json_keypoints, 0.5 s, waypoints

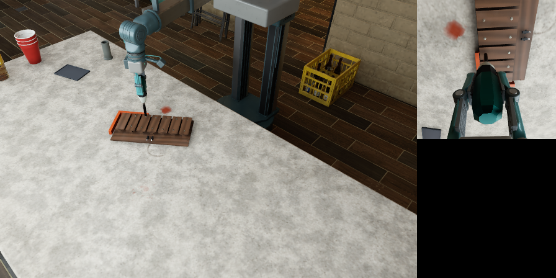R 845 153 167, 1 1 -100, 80 60 1, 33. Base. Camera 1465 1122 936, -52 -51 -68, -70 72 0
{"arm": {"points": [843.3, 152.2, 287.1, 823.7, 136.9, 166.7, 866.3, 168.9, 167.5]}, "base": [0.0, 0.0, 0.000]}

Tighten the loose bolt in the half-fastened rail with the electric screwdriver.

{"arm": {"points": [844.1, 151.4, 283.9, 831.0, 142.4, 163.6, 859.0, 163.4, 164.1]}}
